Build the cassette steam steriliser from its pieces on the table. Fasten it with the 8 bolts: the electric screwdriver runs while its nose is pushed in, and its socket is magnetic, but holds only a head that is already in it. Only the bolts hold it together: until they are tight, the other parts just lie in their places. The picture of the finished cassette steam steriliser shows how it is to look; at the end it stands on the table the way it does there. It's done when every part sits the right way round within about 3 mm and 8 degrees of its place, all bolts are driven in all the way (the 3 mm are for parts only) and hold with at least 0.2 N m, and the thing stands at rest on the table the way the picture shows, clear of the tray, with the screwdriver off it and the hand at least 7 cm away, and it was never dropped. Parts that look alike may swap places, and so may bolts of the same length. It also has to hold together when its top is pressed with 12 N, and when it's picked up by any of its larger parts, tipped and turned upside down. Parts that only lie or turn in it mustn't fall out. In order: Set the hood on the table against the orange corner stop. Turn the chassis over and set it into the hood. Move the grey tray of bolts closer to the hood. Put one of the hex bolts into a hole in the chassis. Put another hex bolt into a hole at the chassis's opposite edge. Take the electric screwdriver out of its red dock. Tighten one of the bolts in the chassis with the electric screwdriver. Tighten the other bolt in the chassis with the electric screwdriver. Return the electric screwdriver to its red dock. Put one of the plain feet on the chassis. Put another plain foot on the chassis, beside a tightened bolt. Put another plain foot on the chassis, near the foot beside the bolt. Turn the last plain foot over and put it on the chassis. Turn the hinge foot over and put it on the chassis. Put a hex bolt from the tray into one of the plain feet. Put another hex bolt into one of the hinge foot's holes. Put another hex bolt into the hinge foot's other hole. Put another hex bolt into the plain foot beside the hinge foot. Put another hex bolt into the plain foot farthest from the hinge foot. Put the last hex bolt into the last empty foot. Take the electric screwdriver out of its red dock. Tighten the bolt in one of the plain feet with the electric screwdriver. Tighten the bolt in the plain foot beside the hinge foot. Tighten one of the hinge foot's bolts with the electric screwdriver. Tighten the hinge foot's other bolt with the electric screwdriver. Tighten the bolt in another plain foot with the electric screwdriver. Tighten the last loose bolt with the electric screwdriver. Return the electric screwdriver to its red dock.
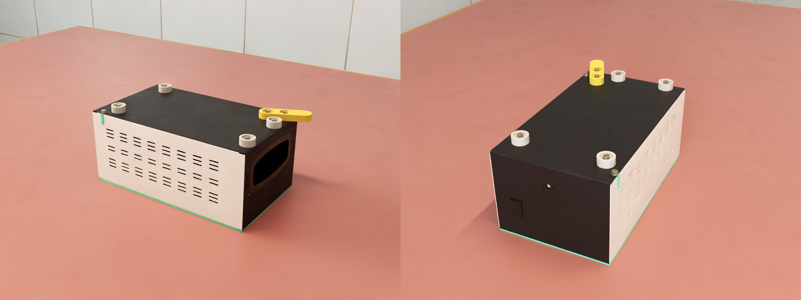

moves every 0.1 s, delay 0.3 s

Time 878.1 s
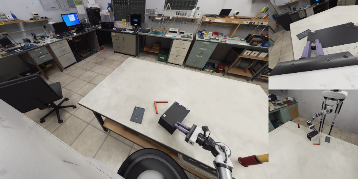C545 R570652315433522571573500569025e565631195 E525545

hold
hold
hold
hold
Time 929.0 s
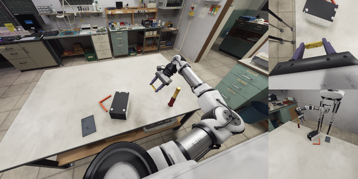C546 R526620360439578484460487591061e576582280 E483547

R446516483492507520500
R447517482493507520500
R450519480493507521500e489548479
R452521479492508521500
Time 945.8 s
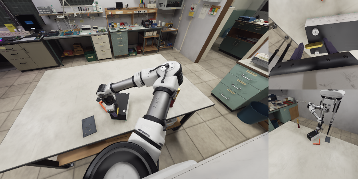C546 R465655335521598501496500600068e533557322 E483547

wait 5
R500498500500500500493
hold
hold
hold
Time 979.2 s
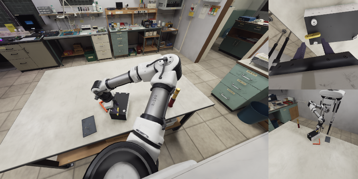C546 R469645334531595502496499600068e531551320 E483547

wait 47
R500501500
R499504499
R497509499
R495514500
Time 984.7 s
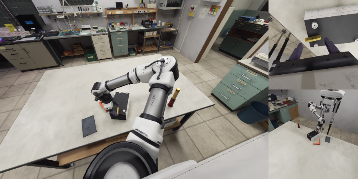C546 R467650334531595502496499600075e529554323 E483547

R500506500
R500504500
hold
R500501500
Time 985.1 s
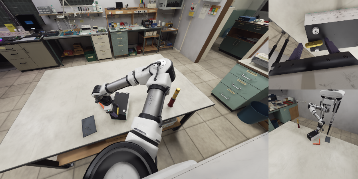C546 R466655334531595502496499600075e528557324 E483547

hold
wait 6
R500500500499500500493
hold
R500500500500500500493
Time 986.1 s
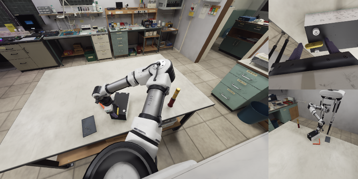C546 R466655334531595502496499600075e528557324 E483547

hold
R500500500500500500493
hold
R500500500500500500493
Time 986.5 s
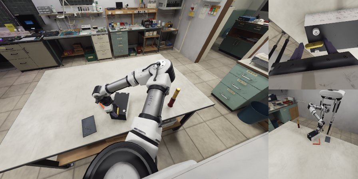C546 R466655334531595502496500600068e528558324 E483547

hold
R500500500500500500493
hold
hold
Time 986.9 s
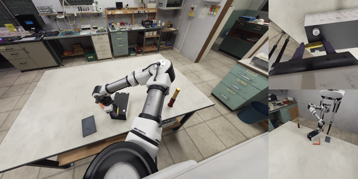C546 R466655334531595502496500600061e528558324 E483547

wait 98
R500499500
R500497500
R500494500e503500499
R500491501500500501500
R499488504499499504500
R498487508498499507500
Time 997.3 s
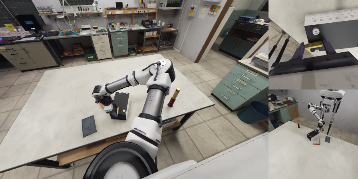C546 R466654334531595502496500600061e528557324 E483547

R497489514497498513500
R496491520496497519500
R495493525496497523500
R495495528496497525500
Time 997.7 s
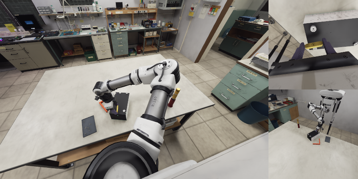C546 R466649338521598500494502600061e535557320 E483547

R494496529496496525500
R494497530495496525500
R494497530495496526500
R495498529496496526500
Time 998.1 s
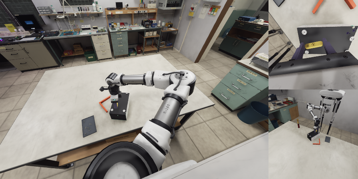C546 R463647349486599493487505599061e550567313 E483547

R495499528496497525500
R495499528495497525500
R494500528495496525500
R495501528496496525500
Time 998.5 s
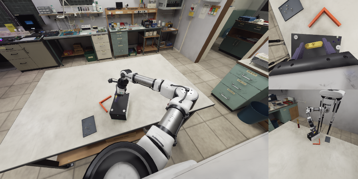C546 R461646362451586484479506598061e555586309 E483547

R496502527496496526500
R497503526495496525500
R497505523496497523500
R497505520497498519500
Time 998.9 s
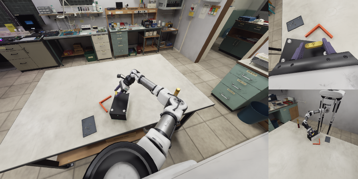C546 R459646374424560475471504596061e548605310 E483547

R498505514497498514500
R499503508498499509500
hold
R500500501
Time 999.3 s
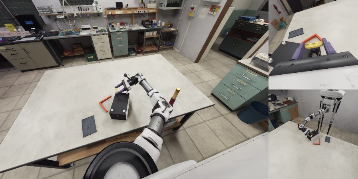C546 R458648382412534468466500594061e535614315 E483547

hold
hold
hold
hold
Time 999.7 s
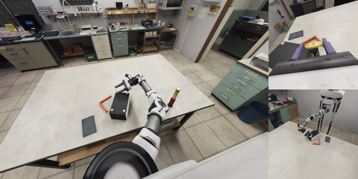C546 R458648383411531468467500594061e533615315 E483547

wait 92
R500501500
R500503500
R500504500
R500505499
R501506499
R501506500
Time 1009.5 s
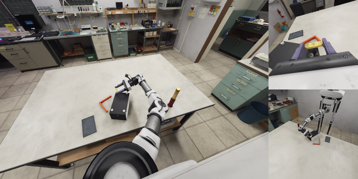C546 R458649383411531468467500594061e533615315 E483547

R501505500
R500505500501500500500
R500504500
R500503500
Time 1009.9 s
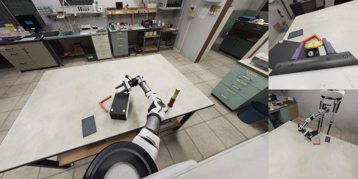C546 R458651383410531468466500594061e532616315 E483547

R500502500
R500502500
R500502500
hold
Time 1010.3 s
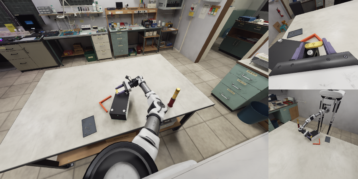C546 R458653383410532469467499594061e532617315 E483547

R500501500
R500502500
hold
R500500500
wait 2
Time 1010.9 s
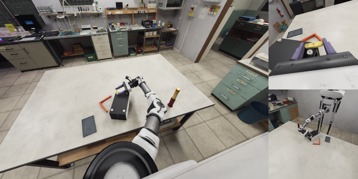C546 R458653383410531468467499594061e531617315 E483547

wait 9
R500499500
R500500499
R500501498
hold
R500501499
hold
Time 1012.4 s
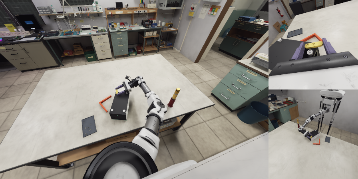C546 R458653383411532468467499594061e532617315 E483547

R500502500
hold
R500502500
hold
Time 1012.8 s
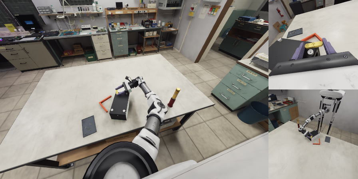C546 R458654382410531468466499594061e532617315 E483547

R500502501
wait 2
R500501501
R500501500
hold
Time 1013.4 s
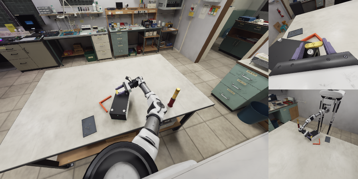C546 R458654382410531468466500594061e532617315 E483547

hold
R500502500
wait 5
Re491514496
Re491514496
Re491514496
Re491514496
R500502500500500500514
R500502500500500500507
hold
hold
hold
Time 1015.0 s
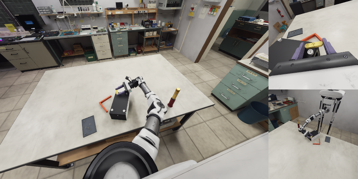C546 R458654382410531468466500594061e532618315 E483547

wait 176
R500501500
R500499500
R500496500
R500491500
R498489497501500498500
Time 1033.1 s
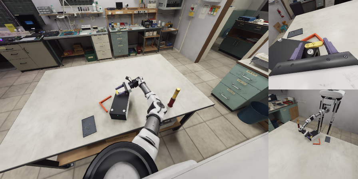C546 R459654382410531468466500594068e532618315 E483547

R494489493501500495493
R487491485502501491500
R482495476504502486500
R477499469505502482500
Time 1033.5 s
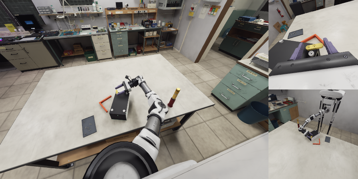C546 R458650381411533469467500594068e535616314 E483547

R473502465505502480500
R471505463505503479493
R472506463505503479500
R473507462505503479493
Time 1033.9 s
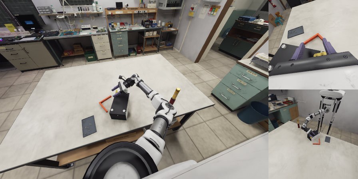C546 R449649370420554473469501595061e545610310 E483547

R473508462505503479500
R474509462505503478493
R474510462505502478500
R474513463505503479493
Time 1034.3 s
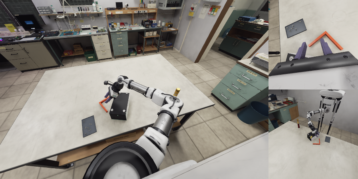C546 R437652354440578482474502597047e546594315 E483547

R475515464505503479500
R476518466505503478493
R477520467505503478500
R480522471505503480493
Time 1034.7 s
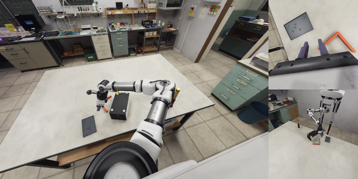C546 R424658336471595492479502598033e528577327 E483547

R484522476504503483500
R489519483503502487493
R494513489502501491500
R497507495
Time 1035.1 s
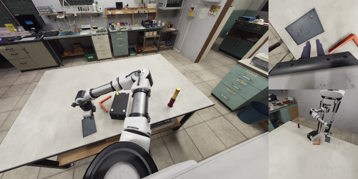C546 R416667323500600499484501599019e499573333 E483547

R499502498501500499500
R500500500
hold
R500500500499500500503
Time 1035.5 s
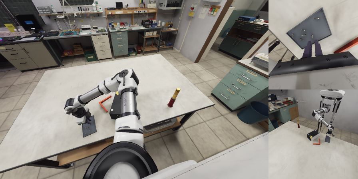C546 R414671321508600501485500599012e491575333 E483547

R500500500
R500500500500500500500
R500500500500500500497
hold
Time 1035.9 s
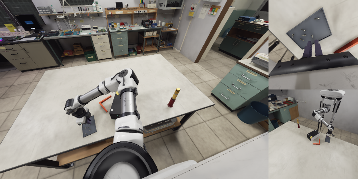C546 R414670320508600501485500599012e491575333 E483547

hold
hold
hold
hold
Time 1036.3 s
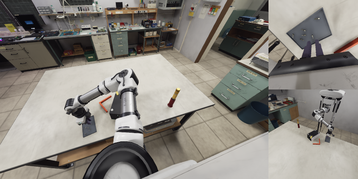C546 R414670320508600501485500599010e491575333 E483547

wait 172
R499501500
R496504499
R493508499
R490512499500501500500
R490514499
R493514498500501500500
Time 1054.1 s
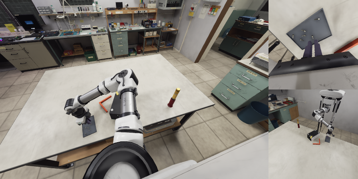C546 R413672320508600501485500599010e489576333 E483547

R497512499
R499509500
R500506500
R500504500
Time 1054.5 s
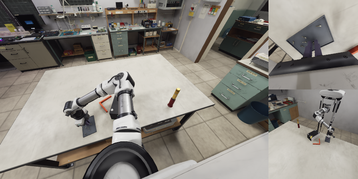C546 R410677320508600501487500599010e485580333 E483547

hold
hold
hold
hold
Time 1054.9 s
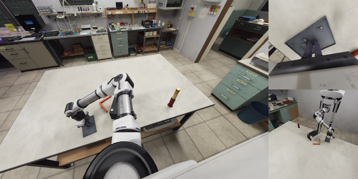C546 R409679320508600501487500599010e485581333 E483547

hold
hold
hold
hold
hold
R500502500500500500490
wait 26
R500501500
R500500500
R500498500
R500494500
R500490500
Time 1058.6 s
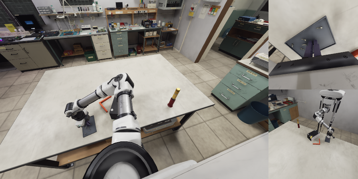C546 R409679320508600501487500599006e485581332 E483547

R502484501499499504500
R505477502498498509500
R511471503496498515500
R516468504494497520500
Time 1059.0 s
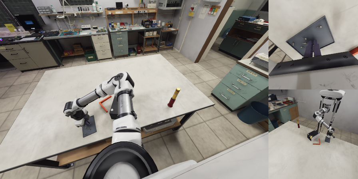C546 R410675320506600501486500599006e487578333 E483547

R522469506493496524500
R528470507493495527500
R533474508492495528500
R536478508492495528500
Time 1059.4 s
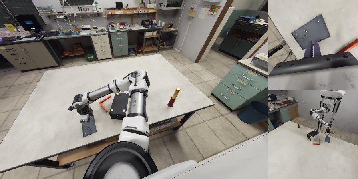C546 R416662322479597493481503598006e514575331 E483547

R538482509492495528500
R540484510492495528500e561559438
R542487510492495528500
R543490510492495528500
